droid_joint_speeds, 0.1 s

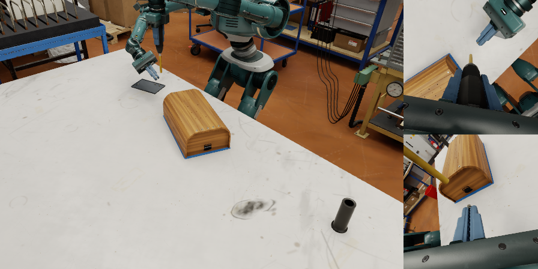R joints 53 55 -75 97 -46 46 -53, 444 -106 876, 2 90 -43, 86 -24 -45, 2. L joints 110 4 -93 77 -70 92 7, 448 -53 1068, 0 0 -100, -92 -40 0, 31. Torso joints 375. Base. Camera 1225 1058 1586, -54 -59 -60, -74 67 1

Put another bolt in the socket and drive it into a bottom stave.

[-0.51, -0.29, 0.59, -0.27, 0.37, 0.27, -1.63, 0.97, 0.00, 0.00, 0.00, 0.01, 0.00, 0.00, 0.01, 1.00, 0.000, 0.000, 0.000, 0.00]
